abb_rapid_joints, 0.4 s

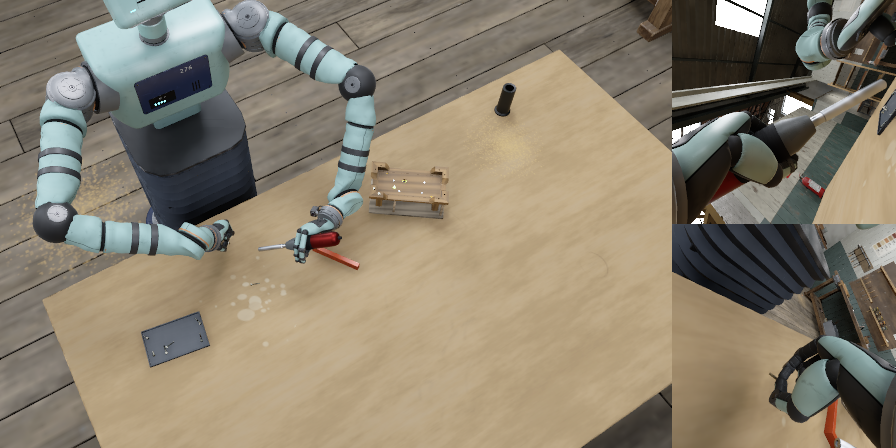R joints 81 48 -90 98 -73 54 73, 417 -49 43, 15 17 -98, -70 72 2, 0, tips 15 34 90, 16 45 91, 5 38 53. L joints 83 49 -114 80 57 65 -22, 588 71 121, 54 -69 -48, -1 56 -83, 0, tips 12 -35 102, 17 -40 103, 4 -35 101. Torso joints 215. Base. Camera 1260 -231 1492, -44 27 -86, 51 86 0
T_ROB_R: MoveAbsJ [81.1,48.4,-90.4,98.3,-73.1,54.3,72.6], vmax, fine, tool0;
T_ROB_R: g_MoveTo 0.0;
T_ROB_R: Set_thumb [15.2,34.2,89.9];
T_ROB_R: Set_index [16.3,44.9,91.0];
T_ROB_R: Set_middle [5.2,38.1,53.1];
T_ROB_L: MoveAbsJ [83.5,48.9,-114.1,79.7,57.2,65.3,-21.7], vmax, fine, tool0;
T_ROB_L: g_MoveTo 0.0;
T_ROB_L: Set_thumb [12.2,-34.8,101.7];
T_ROB_L: Set_index [17.4,-39.6,103.0];
T_ROB_L: Set_middle [3.5,-34.7,101.0];
Set_torso [214.7];
Set_base [0.0,0.0,0.0];

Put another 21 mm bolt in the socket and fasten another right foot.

T_ROB_R: MoveAbsJ [83.7,40.2,-89.9,90.4,-72.7,61.5,62.4], vmax, fine, tool0;
T_ROB_R: Set_thumb [16.0,39.1,87.4];
T_ROB_R: Set_index [16.8,40.4,88.6];
T_ROB_R: Set_middle [5.2,38.2,53.0];
T_ROB_L: MoveAbsJ [83.7,49.0,-114.1,80.1,57.3,65.0,-21.7], vmax, fine, tool0;
T_ROB_L: Set_thumb [14.4,-55.3,92.4];
T_ROB_L: Set_index [15.4,-17.9,89.1];
T_ROB_L: Set_middle [4.4,-32.1,99.2];
Set_base [0.0,-0.1,0.0];
